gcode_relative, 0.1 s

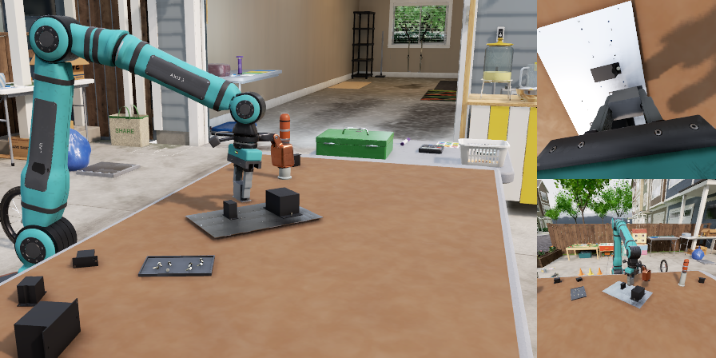R 662 36 65, -8 -6 -99, -70 72 1, 41. Camera 1116 -1373 475, -25 94 -25, 97 26 0

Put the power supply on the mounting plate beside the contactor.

G91 G1 X2.1 Y-6.1 Z-5.7 A0.0 B0.0 C0.0 S31.2
